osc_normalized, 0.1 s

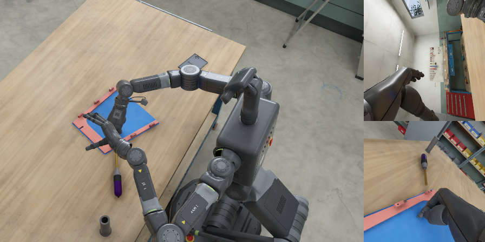R 570 99 17, -1 1 -100, -17 99 1, 0, tips 11 52 121, 19 41 122, 6 44 66, -10 42 58, -21 41 53. L 558 335 327, 88 33 -33, -46 75 -48, 96, tips 15 12 123, 21 -106 124, 4 -107 125, -13 -107 121, -27 -101 104. Base. Camera 1 1030 1631, 17 -57 -80, -89 -44 12

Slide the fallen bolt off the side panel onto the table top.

[-0.003, -0.013, 0.001, 0.000, 0.000, 0.023, 1.00, 0.000, 0.000, 0.000, 0.000, 0.000, 0.000, 0.000, -0.005, 0.014, -0.001, -0.002, 0.014, -0.002, 0.002, 0.009, 0.000, 0.000, 0.000, 0.000, 0.000, 0.000, -1.00, 0.000, 0.000, 0.000, 0.000, 0.000, 0.000, 0.000, 0.000, 0.000, 0.000, 0.000, 0.000, 0.000, 0.000, 0.000, 0.000, 0.000, 0.000]
